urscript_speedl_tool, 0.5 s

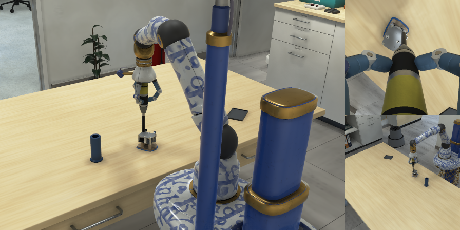R -89 694 1560, 1 100 -1, 42 1 91, 29, tips 0 -22 132, 22 12 132, -17 10 132. Base. Camera 884, 1 43 90, 100 -3 0

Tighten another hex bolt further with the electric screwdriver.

speedl(in_tool([-0.013, -0.010, 0.001, -0.08, 0.10, 0.00]), a=5)
rq_move(230)
set_thumb([0.000, 0.000, 0.000])
set_index([0.000, 0.000, 0.000])
set_middle([0.000, 0.000, 0.000])
set_base([0.000, 0.000, 0.000])
